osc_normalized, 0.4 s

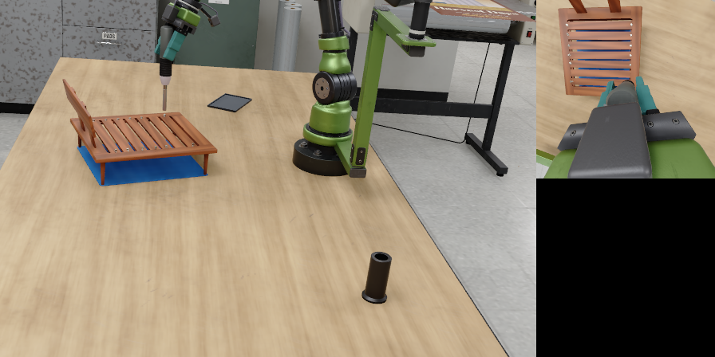R 434 -94 252, 39 22 -90, 50 -87 0, 36. Camera 432 1802 748, -14 -90 -40, -99 11 10

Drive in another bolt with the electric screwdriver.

[-0.002, 0.006, -0.056, 0.000, 0.000, 0.000, 0.43]
